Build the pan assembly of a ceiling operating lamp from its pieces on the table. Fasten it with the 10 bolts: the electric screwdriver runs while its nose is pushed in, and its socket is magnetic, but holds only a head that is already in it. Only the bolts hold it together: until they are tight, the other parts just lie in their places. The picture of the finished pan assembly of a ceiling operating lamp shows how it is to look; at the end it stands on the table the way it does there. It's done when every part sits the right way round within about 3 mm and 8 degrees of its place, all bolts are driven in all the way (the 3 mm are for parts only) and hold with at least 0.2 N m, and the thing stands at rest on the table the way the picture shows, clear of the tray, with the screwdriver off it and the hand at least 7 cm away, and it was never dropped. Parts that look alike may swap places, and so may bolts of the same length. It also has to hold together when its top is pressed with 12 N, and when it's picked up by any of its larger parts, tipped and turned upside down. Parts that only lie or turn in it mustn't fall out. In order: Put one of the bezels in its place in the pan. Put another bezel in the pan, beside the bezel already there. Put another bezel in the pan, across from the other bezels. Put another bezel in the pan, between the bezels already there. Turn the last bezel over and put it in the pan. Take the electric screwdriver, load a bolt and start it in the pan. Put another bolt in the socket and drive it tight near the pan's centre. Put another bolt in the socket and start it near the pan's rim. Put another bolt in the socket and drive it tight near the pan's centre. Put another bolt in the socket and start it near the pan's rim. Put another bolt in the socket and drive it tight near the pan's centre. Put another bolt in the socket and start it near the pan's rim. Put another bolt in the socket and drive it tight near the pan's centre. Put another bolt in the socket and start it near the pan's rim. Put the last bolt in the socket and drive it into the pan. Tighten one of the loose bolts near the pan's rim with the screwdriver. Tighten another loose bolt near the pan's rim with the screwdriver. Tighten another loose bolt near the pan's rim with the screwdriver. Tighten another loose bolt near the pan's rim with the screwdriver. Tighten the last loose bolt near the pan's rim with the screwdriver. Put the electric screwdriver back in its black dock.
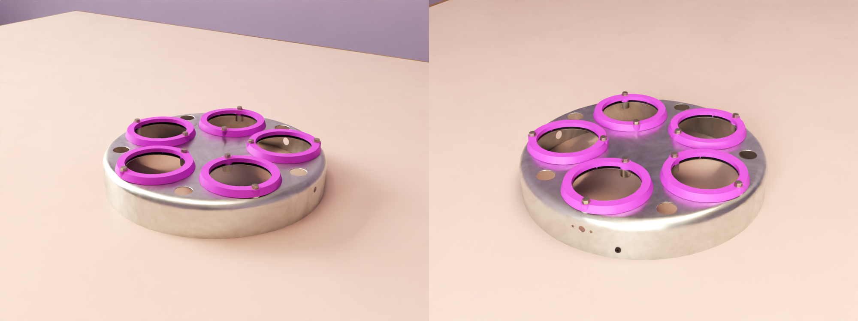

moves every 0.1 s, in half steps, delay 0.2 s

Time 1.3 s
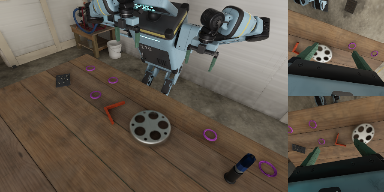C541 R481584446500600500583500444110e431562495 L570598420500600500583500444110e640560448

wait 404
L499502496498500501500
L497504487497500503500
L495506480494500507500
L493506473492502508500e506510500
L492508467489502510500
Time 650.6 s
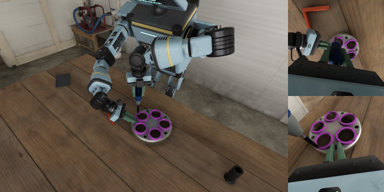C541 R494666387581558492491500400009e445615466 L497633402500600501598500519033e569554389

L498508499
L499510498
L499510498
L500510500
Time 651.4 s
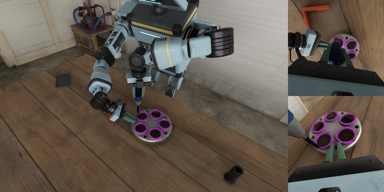C541 R494666387581558492491500400009e445615466 L497634402500600500598500519033e569554389

hold
L501508498
hold
hold
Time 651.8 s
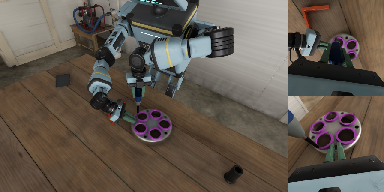C541 R494666387581558492491500400009e445615466 L497634402500600500598500519033e569554389

hold
hold
hold
hold
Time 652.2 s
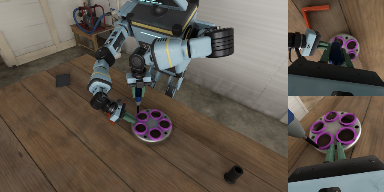C541 R494666387581558492491500400009e445615466 L497634402500600500598500519033e569554388

L500508500
hold
hold
hold
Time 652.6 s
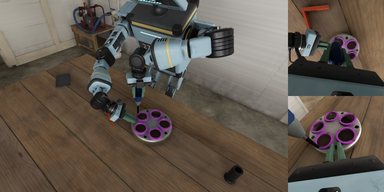C541 R494666387581558492491500400009e445615466 L497634402500600500598500519033e569554388

hold
L500508500
hold
hold
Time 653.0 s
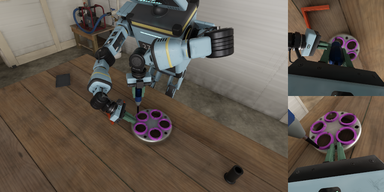C541 R494666387581558492491500400009e445615466 L497634402500600500598500519033e569554388

hold
hold
hold
hold
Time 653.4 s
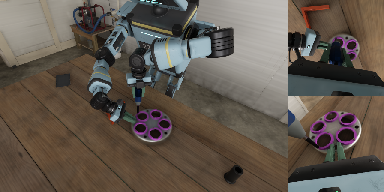C541 R494666387581558492491500400009e445615466 L497634402500600500598500520033e569554388

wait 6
L501502498
L501496498
hold
hold
hold
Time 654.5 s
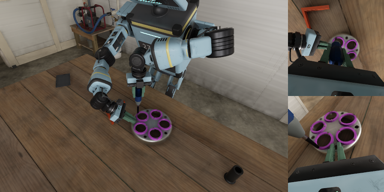C541 R494666387581558492491500400009e445615466 L497634402500600500598500519033e569554388

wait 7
L502500499502500501500
L510500492506500508500
L521502485512500518500e561514489
L530504479518500525500
L533506476520500528500
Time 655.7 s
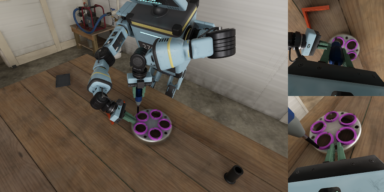C541 R494666387581558492491500400009e445615466 L498634401497600502598503519033e572555388

L535510476520500528500
L535512476520500528500
L530512479517500523500
L525512482514500518500
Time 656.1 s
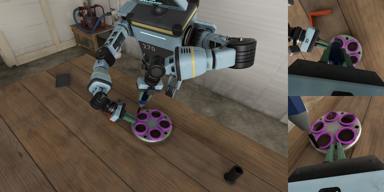C541 R494666387581558492491500400009e445615466 L505635397476596516596521521033e593563386

L518510486509500513500
L513506491508500510500
L506498493
L505490497
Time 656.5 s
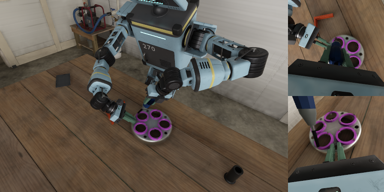C541 R494666387581558492491500400009e445615466 L511637393460588527591534524033e607572387

L508482500497500495500
L517478506494500490500e505474505
Re504504501 L526474519488500482500
L533474533482500475500
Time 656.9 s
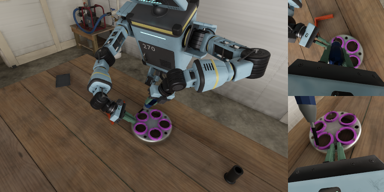C541 R494666387581558492491500400009e445615466 L512636393460587527591534525033e609573388

L538480545478500465500
L539482549477500463500e464444503
L535490548478500465500
L531496541480500472500
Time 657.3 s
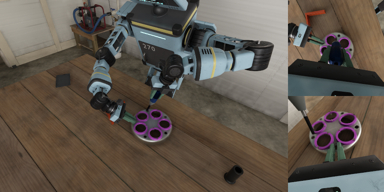C541 R494666387581558492491500400009e445616466 L519631399477596515596520521033e608564389

L522502528487500480500
L511504515493500488500
L505504505
L501504502
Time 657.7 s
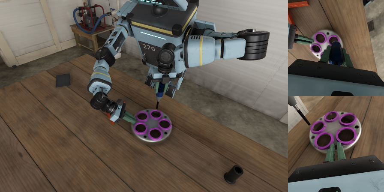C541 R494666387581558492491500400009e445616466 L526630408497600501598502520033e599555389

L500502500500500500500
hold
hold
hold
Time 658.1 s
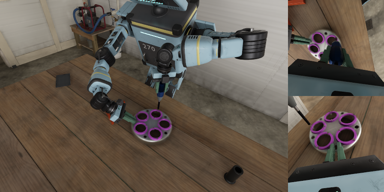C541 R494666387581558492491500400009e445616466 L527631409500600500598500520033e598555389

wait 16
L500502500
L500506500
L500506500
L500504500
L501504498
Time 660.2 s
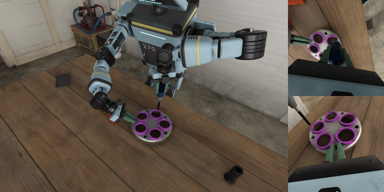C541 R494666387581558492491500400009e445616466 L526632409500600500598500520033e598555389

L501504498
L499504498
L500506500
L500508500
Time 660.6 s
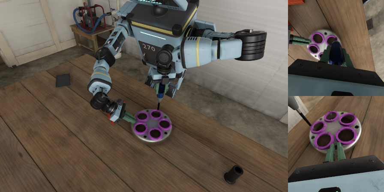C541 R494666387581558492491500400009e445616466 L527633409500600500598500520033e597556389

L500508500
L500506500
L500508500
hold
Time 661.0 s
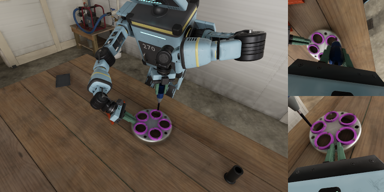C541 R494666387581558492491500400009e445616466 L526634409500600499598500520033e597556388

hold
hold
L501506498
hold
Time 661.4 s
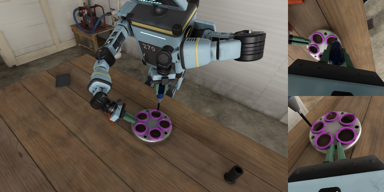C541 R494666387581558492491500400009e445616466 L526634409500600499598500520033e597556388

hold
L500506500
hold
hold
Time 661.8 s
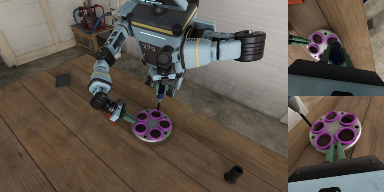C541 R494666387581558492491500400009e445616466 L526634409500600499598500520033e597556388

hold
L500506500e496496501
hold
L500506500
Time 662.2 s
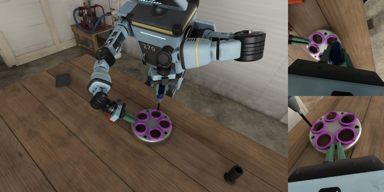C541 R494666387581558492491500400009e445616466 L526634409500600499598500520033e597556388

hold
hold
L501506498
hold
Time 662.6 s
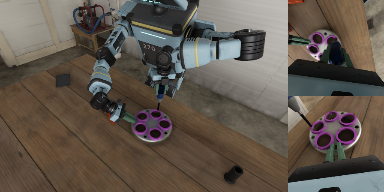C541 R494666387581558492491500400009e445615466 L526634409500600499598500520033e597556388

L498508499
hold
hold
L500506500
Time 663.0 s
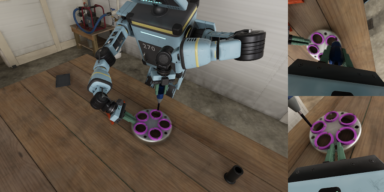C541 R494666387581558492491500400009e445615466 L526634409500600499598500520033e596556388

hold
hold
hold
hold
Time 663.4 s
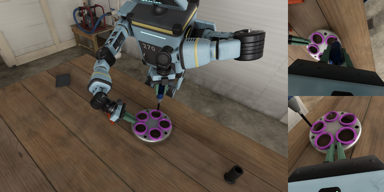C541 R494666387581558492491500400009e445615466 L526634409500600499598500520033e596556388

hold
hold
hold
L500504500
L500498500
L500496500
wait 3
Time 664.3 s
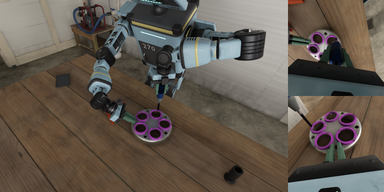C541 R494666387581558492491500400009e445615466 L526634409500600499598500520033e597555389

hold
hold
hold
hold
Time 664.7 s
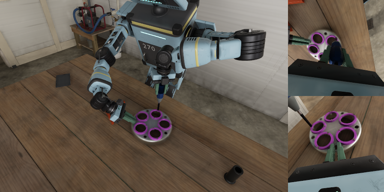C541 R494666387581558492491500400009e445615466 L526634409500600499598500520033e597555389

hold
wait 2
L503500497503500503500
L513500491508500510500
L523502483513500520500
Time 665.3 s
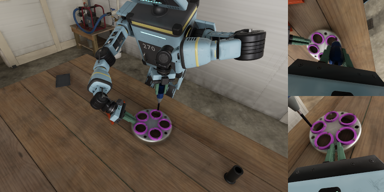C541 R494666387581558492491500400009e445615466 L526634409500600499598500520033e597555389

L531504477518500525500
L534506474522500528500
L536510474522500528500
L533512476518500527500
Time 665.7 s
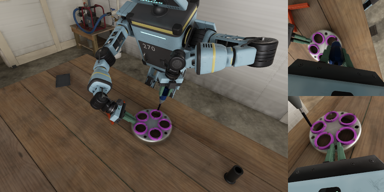C541 R494666387581558492491500400009e445615466 L531634406486599508597512520033e613563391

L530512481514500524500
L523512483512500518500
L518508486509500513500
L513504491506500508500
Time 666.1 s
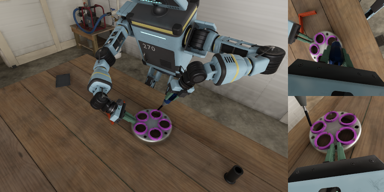C541 R494666387581558492491500400009e445615466 L538637401463590524592532524033e632575400

L508496494
L504488493501500498500
L505482489497500495500
L505478481492500490500
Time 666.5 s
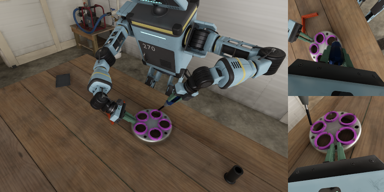C541 R494666387581558492491500400009e445615466 L541637399459587527590535525033e637578404

L506474469487500480500
L504474460482500473500e461460473
Re500504500 L500478454478500465500
L498484454477500463500e437450465
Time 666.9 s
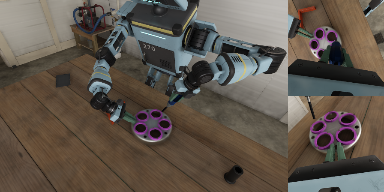C541 R494666387581558492491500400009e445615466 L543632394469593520594526523033e635576402

L496492460478500467500
L496496466482500475500e450476477
L497504479488500482500
L499506487492500490500
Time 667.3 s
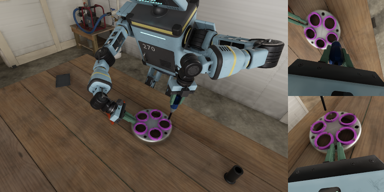C541 R494666387581558492491500400009e445616466 L542629385493600504598506520033e623566395

L499506496497500495500
L501506498
hold
hold
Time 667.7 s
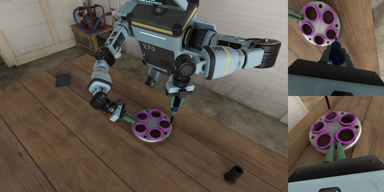C541 R494666387581558492491500400009e445616466 L542631383500600500598500520033e617565393

hold
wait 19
L500502500
L500506500
L498506499
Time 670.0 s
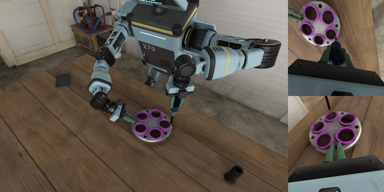C541 R494666387581558492491500400009e445616466 L542631383500600500598500520033e617565393

L498502499
L498502499
L500504500
L501506498
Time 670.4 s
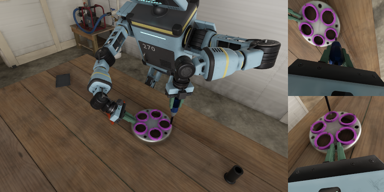C541 R494666387581558492491500400009e445616466 L542632383500600500598500520033e617565393

L501508498
L501510498
L500510500
L500510500
